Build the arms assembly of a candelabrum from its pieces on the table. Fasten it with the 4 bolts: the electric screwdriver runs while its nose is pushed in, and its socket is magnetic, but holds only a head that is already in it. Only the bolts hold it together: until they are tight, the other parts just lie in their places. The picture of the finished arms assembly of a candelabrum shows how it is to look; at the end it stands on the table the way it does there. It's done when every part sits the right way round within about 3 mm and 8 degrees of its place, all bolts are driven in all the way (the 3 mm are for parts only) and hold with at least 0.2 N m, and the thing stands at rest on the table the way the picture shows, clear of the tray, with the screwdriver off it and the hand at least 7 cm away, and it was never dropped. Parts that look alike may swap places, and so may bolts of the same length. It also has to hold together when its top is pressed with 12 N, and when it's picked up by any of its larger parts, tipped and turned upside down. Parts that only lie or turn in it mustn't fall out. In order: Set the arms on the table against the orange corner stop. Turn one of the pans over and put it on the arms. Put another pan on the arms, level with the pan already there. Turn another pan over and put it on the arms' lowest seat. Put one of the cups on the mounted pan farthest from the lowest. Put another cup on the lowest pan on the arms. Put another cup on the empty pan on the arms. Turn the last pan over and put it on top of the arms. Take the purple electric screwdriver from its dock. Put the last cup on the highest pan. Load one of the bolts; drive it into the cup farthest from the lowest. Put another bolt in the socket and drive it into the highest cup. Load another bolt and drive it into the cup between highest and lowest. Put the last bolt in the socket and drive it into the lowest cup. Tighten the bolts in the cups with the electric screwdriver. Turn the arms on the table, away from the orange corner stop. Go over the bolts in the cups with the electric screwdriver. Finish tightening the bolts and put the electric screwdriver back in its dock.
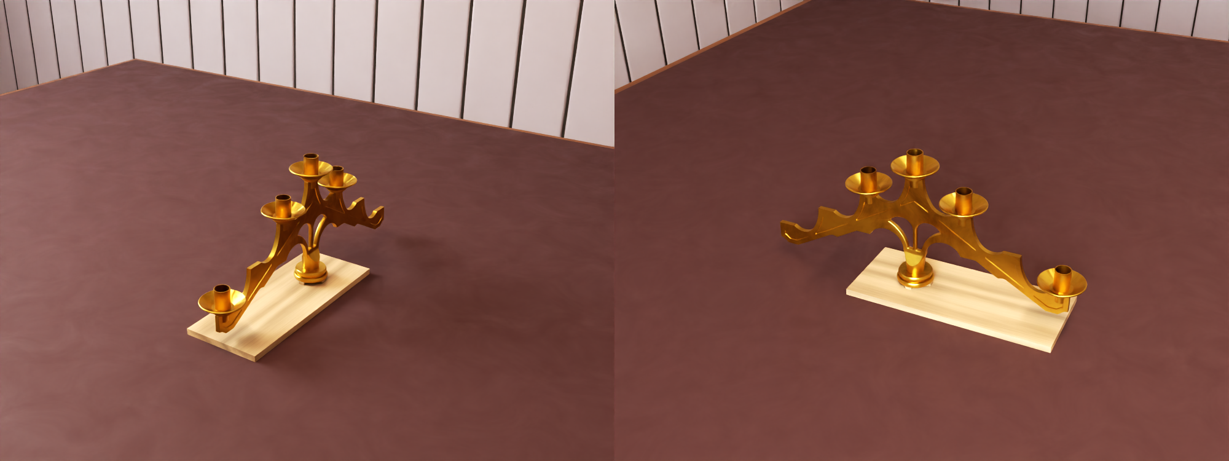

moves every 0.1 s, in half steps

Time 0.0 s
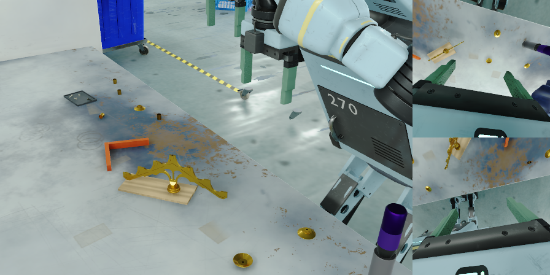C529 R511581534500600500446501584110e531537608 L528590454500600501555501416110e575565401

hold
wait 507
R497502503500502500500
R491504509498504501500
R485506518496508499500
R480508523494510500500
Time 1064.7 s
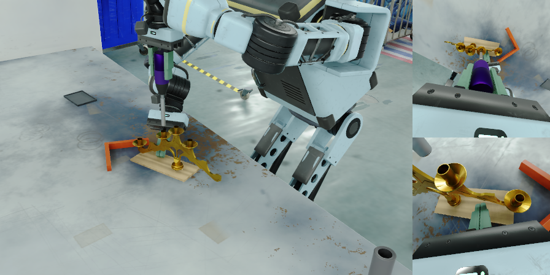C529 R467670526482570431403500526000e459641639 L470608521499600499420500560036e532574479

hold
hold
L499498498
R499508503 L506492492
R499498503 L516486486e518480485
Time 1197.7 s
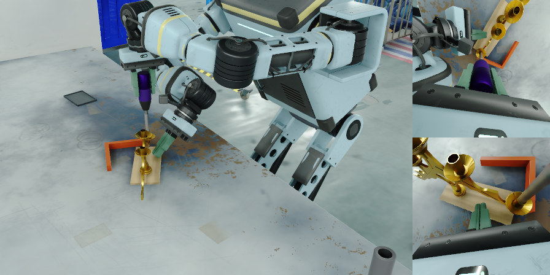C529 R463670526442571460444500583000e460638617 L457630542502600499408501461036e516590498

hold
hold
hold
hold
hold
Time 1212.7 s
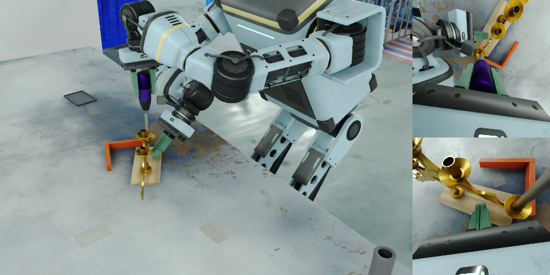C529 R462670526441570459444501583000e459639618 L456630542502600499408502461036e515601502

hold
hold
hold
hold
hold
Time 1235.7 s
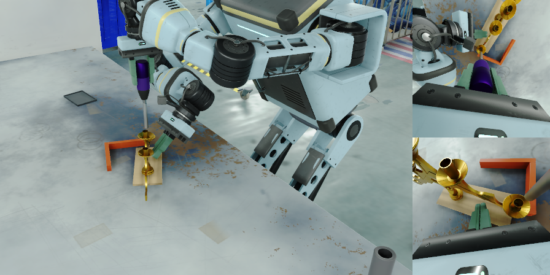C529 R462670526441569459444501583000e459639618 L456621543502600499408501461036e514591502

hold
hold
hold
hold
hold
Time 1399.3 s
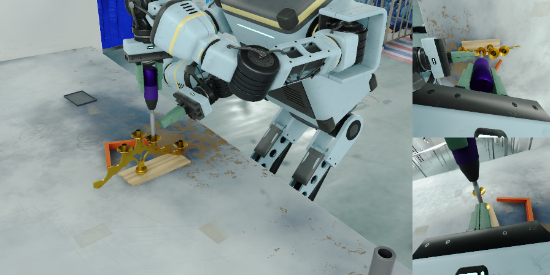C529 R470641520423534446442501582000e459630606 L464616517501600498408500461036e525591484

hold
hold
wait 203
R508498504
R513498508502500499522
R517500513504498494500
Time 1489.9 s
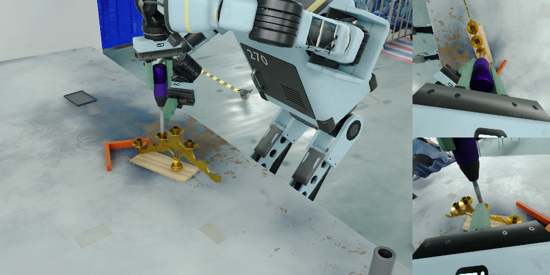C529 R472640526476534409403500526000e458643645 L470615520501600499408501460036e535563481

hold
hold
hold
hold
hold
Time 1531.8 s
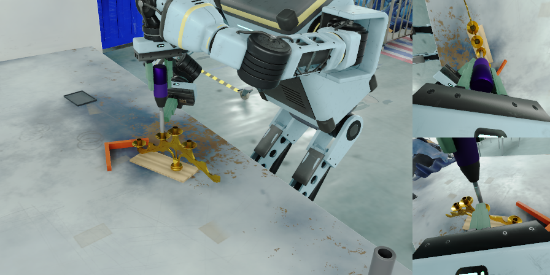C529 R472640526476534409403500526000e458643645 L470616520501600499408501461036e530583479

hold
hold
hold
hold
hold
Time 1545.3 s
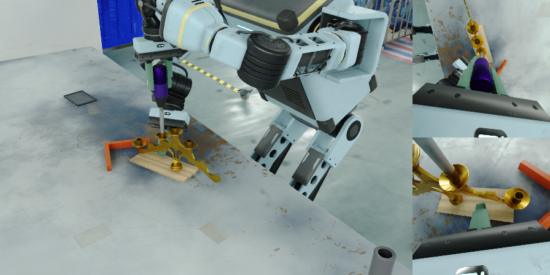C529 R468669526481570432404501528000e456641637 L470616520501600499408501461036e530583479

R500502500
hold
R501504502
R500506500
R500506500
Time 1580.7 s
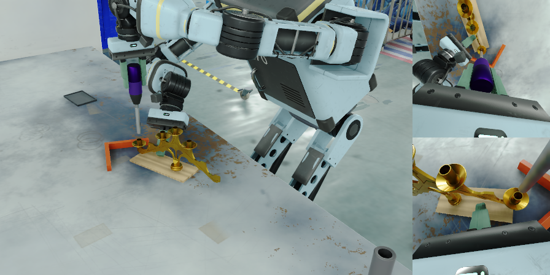C529 R467670526481571432404501528000e456640638 L452619533501600499408501461036e518573498

L499506503
hold
hold
hold
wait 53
L501502497
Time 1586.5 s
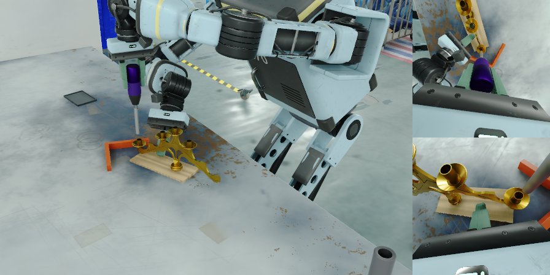C529 R467670526481571432404501528000e456640638 L451620533501600500408501460036e518574498

L501508497
L503514497
L503514497
L501510497
L500506500
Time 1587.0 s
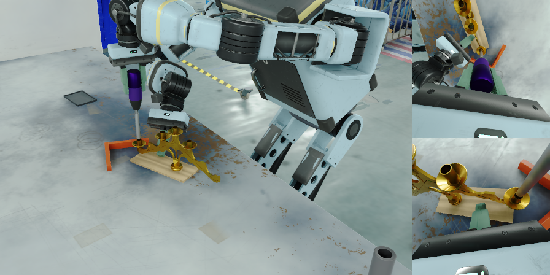C529 R467670526481571432404501528000e456640638 L451624532501600500408501460036e518576497

hold
hold
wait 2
Le496536499
hold
hold
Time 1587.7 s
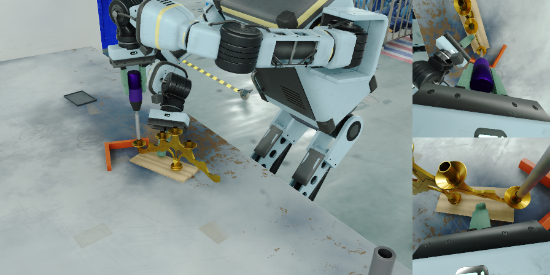C529 R468670527481571432404501528000e456642637 L451625533501600500408501460036e517582497

L500492500
L502502499
L502502499
hold
L502500499
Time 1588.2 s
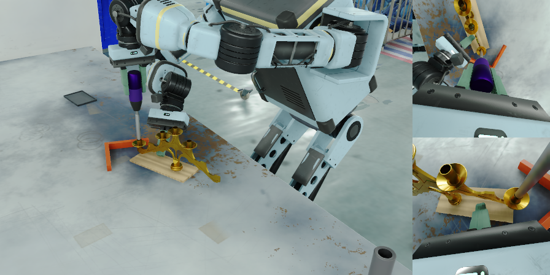C529 R467670526481571432404501528000e456642637 L451624532501600500408501461036e517581496

L500500500
L498500501
hold
L500500500
hold
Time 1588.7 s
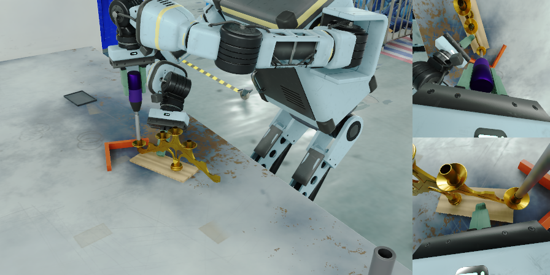C529 R467670526481571432404501528000e456642637 L451625533501600500408501461036e517581497

hold
hold
L500500500
hold
L502500499
hold
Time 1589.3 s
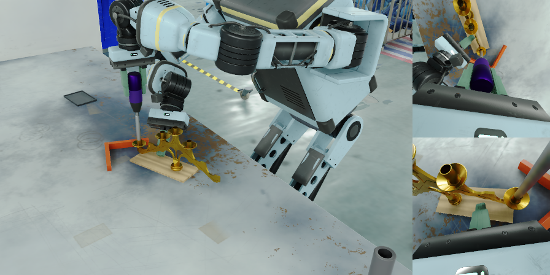C529 R467670526481571432404501528000e456642637 L451625532501600500408501461036e517582496

L501500502
hold
L500500500
hold
hold
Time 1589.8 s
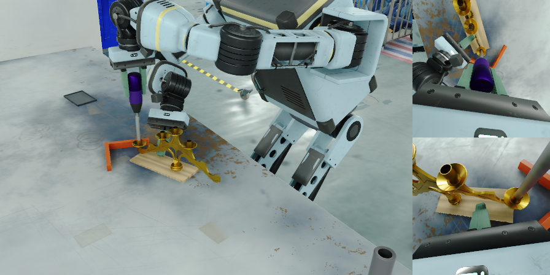C529 R467670526481571432404501528000e456642637 L451626532501600500408501461036e518582496

L501500502
hold
L500500500
hold
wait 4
L500500500
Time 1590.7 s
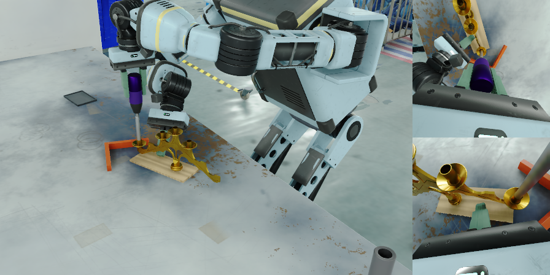C529 R467670526481571432404501528000e456642637 L451626532501600500408501461036e517582496

L500506500
L500510500
L500510500
L500506500
L500504500
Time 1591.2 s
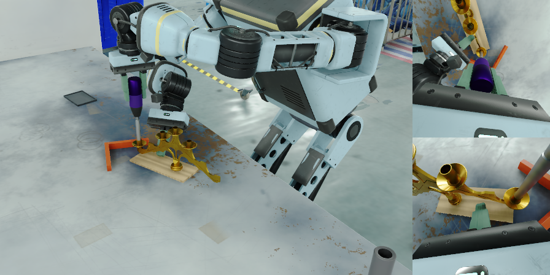C529 R467670526481571432404501528000e456642637 L451629532501600500408501460036e517584496

hold
hold
hold
hold
Le496534501
hold
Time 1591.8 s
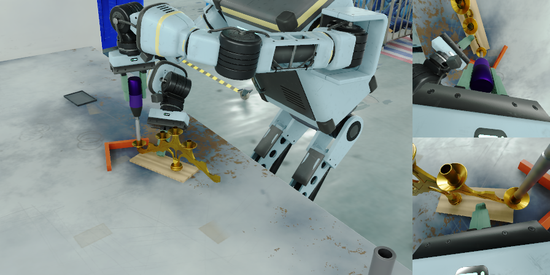C529 R467670526481570432404501528000e455642637 L451629532501600500408501461036e517587496

hold
hold
hold
hold
hold
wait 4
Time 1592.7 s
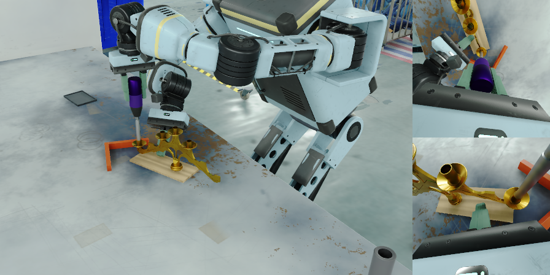C529 R467670526481570432404501528000e455642637 L451629532501600500408501461036e517588496

hold
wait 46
L502506499
L502514499
L500510500
L500498500
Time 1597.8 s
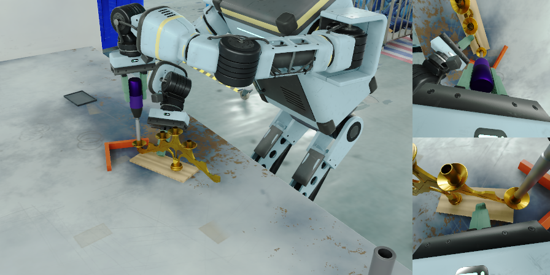C529 R467670526481570432404501528000e455642637 L451629532501600500408500461036e517588496

L500496500
hold
hold
hold
Le496530506
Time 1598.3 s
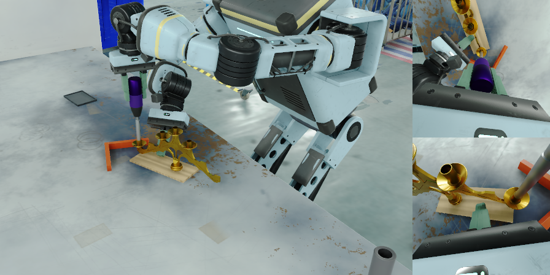C529 R467670526481570432404501528000e455642637 L451629532501600499408500461036e517588496

hold
hold
hold
hold
hold
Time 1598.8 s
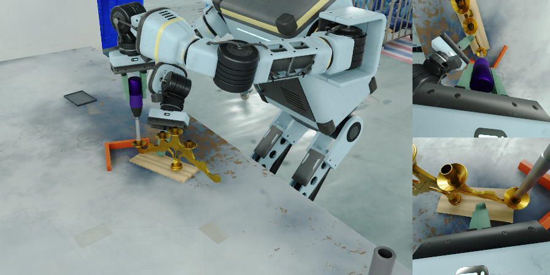C529 R467670526481570432404501528000e455643637 L451629532501600499408500461036e516592497

hold
hold
hold
hold
hold
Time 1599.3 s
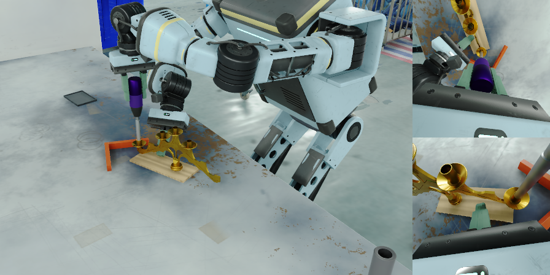C529 R467670526481570432404501528000e455643637 L451629532501600499408500461036e516592497

hold
hold
hold
hold
hold
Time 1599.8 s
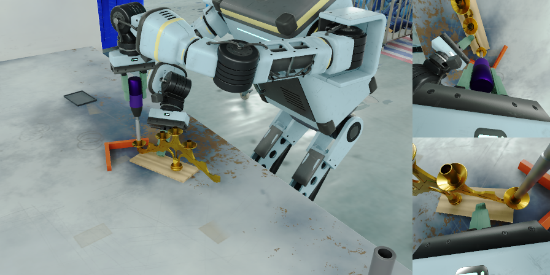C529 R467670526481570432404501528000e455643637 L451629532501600499408500461036e516592497

hold
hold
hold
hold
hold
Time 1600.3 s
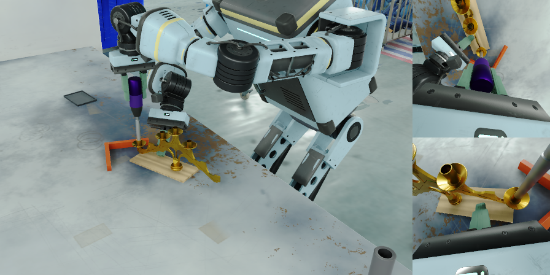C529 R467670526481570432404501528000e455643637 L451629532501600499408500461036e516592497

hold
hold
hold
hold
hold
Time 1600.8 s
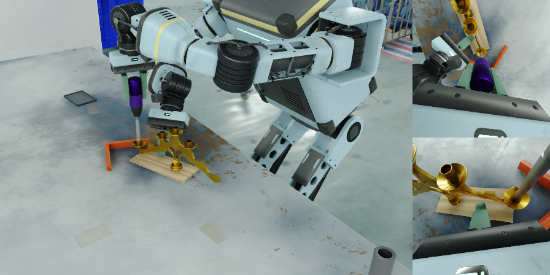C529 R467670526481570432404501528000e455643637 L451629532501600499408500461036e516592497

hold
hold
hold
hold
hold
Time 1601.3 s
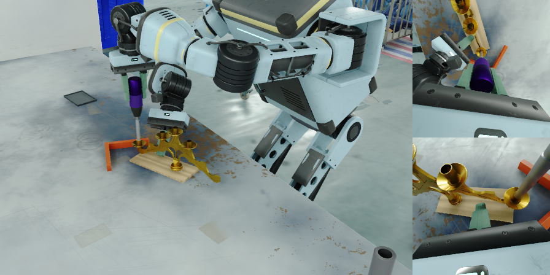C529 R467670526481570432404501528000e455643637 L451629532501600499408500461036e516592497

hold
hold
hold
hold
hold
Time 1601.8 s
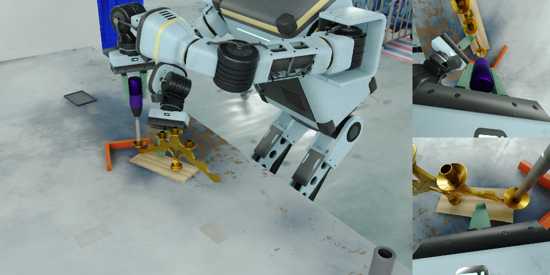C529 R467670526481570432404501528000e455643637 L451629532501600499408500461036e516592497

hold
hold
hold
hold
hold
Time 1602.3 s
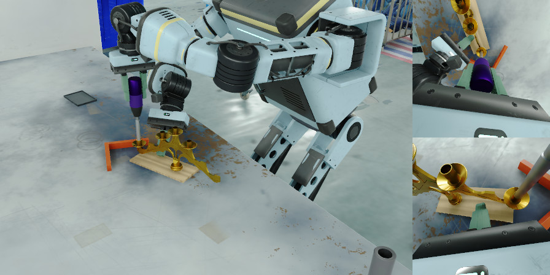C529 R467670526481570432404501528000e455643637 L451629532501600499408500461036e516592497

hold
hold
hold
hold
hold
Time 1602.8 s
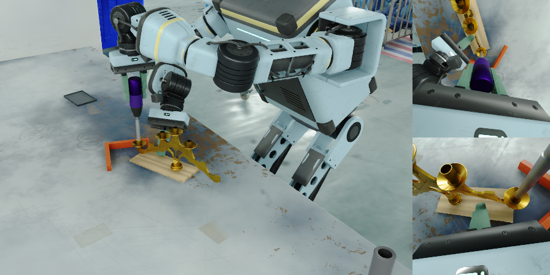C529 R467670526481570432404501528000e455643637 L451629532501600499408500461036e516592497

hold
hold
hold
hold
hold
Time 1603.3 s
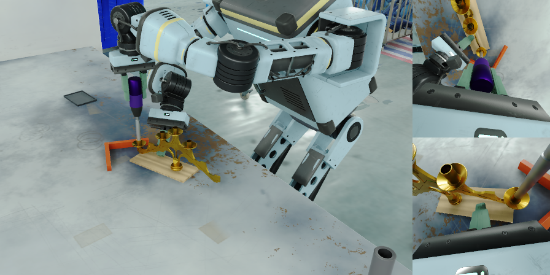C529 R467670526481570432404501528000e455643637 L451629532501600499408500461036e516592497

hold
hold
hold
hold
hold
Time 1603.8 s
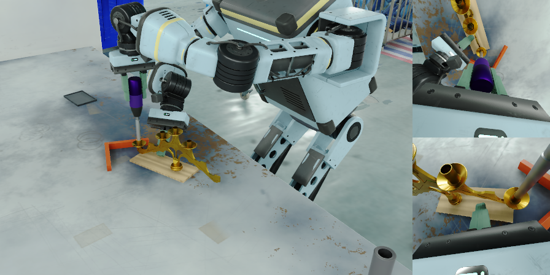C529 R467670526481570432404501528000e455643637 L451629532501600499408500461036e516592497

hold
hold
hold
hold
hold
